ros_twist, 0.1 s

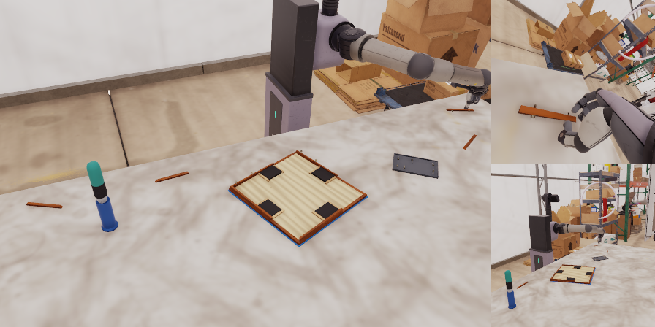R 523 -374 22, -3 5 -100, 82 57 1, 11, tips 15 23 90, 15 56 92, 5 37 62, -9 33 55. Base. Camera -853 -1494 914, 27 74 -61, 94 -35 0

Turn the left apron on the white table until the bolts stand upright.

twist: {linear: {x: -0.011, y: 0.015, z: 0.002}, angular: {x: -0.07, y: -0.09, z: 1.15}}
gripper: {position: 0.011}
thumb: {thumb_x: 0.000, thumb_y: 0.000, thumb_z: 0.000}
index: {index_x: 0.000, index_y: 0.000, index_z: 0.000}
middle: {middle_x: 0.000, middle_y: 0.000, middle_z: 0.000}
ring: {ring_x: 0.000, ring_y: 0.000, ring_z: 0.000}
cmd_vel: {linear: {x: 0.000, y: 0.000}, angular: {z: 0.00}}
